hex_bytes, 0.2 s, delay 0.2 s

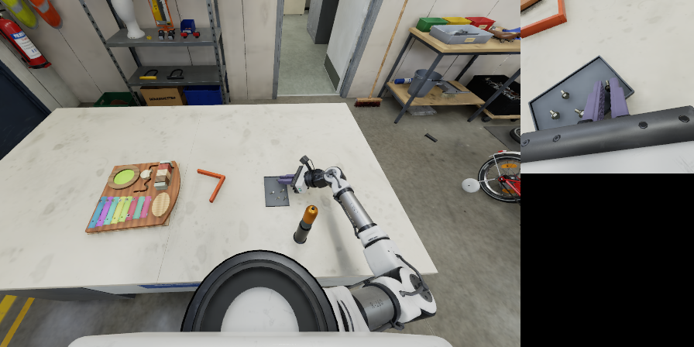R 92 664 486, -76 54 36, 43 0 90, 11. Base. Head 0 52. Camera 685, 0 79 62, 100 0 0

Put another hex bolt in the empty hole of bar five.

800800800800800800EE6800800800800800
